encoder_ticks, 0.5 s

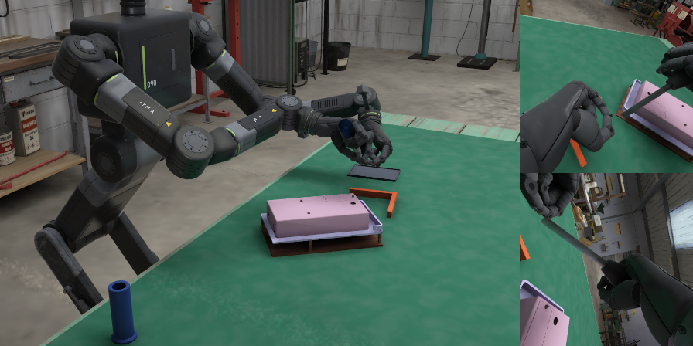R joints 55 -5 -72 78 -21 -72 33, 588 112 187, 68 -35 -65, 70 59 41, 0, tips 17 44 122, 24 53 126, 6 51 124, -10 37 75, -23 36 73. L joints 33 22 7 70 67 -84 5, 545 256 116, -20 -77 -61, -98 13 15, 0, tips 18 -39 106, 19 -51 108, 6 -45 63, -10 -43 56, -22 -42 51. Torso joints 313. Base. Camera 1081 -1256 719, -46 81 -37, 87 49 -1
2678,1995,1224,2933,1814,1224,2429,0,17,44,122,24,53,126,6,51,124,-10,37,75,-23,36,73,2420,2303,2123,2846,2809,1092,2100,0,18,-39,106,19,-51,108,6,-45,63,-10,-43,56,-22,-42,51,313,0,0,2048

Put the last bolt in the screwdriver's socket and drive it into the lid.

2694,1988,1200,2922,1810,1200,2468,0,19,51,119,22,47,124,6,48,123,-10,40,65,-21,39,59,2420,2304,2124,2847,2809,1091,2102,0,21,-53,97,22,-38,99,6,-45,64,-11,-42,57,-21,-42,51,312,0,0,2048
